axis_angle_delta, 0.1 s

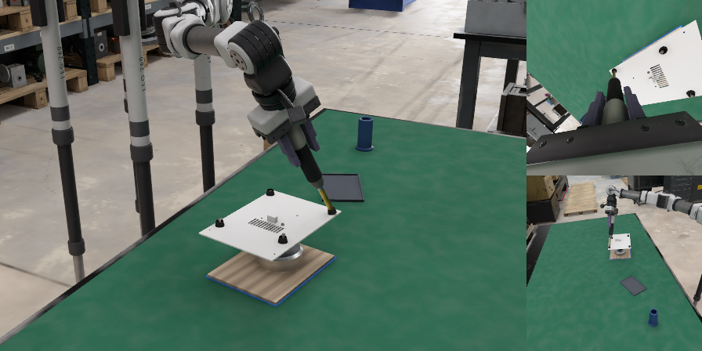R 711 -450 241, 18 43 -88, -45 -76 -46, 34. Base. Camera 1161 -1433 670, -43 81 -40, 88 47 -1

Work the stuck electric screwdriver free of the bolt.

position: 0.1 0.2 -1.1; rotation: 0.80 -0.59 0.08 1.3; gripper: 0.0
